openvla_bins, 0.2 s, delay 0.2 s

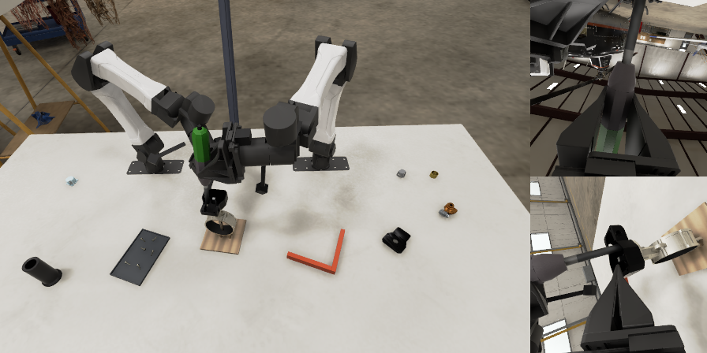R -145 23 684, 47 87 -16, -43 39 81, 0. L -130 -14 592, -99 4 10, -4 72 -70, 30. Camera 717, -3 -66 -75

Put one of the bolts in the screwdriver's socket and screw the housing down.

128 128 128 128 128 128 0 125 131 129 131 131 124 69
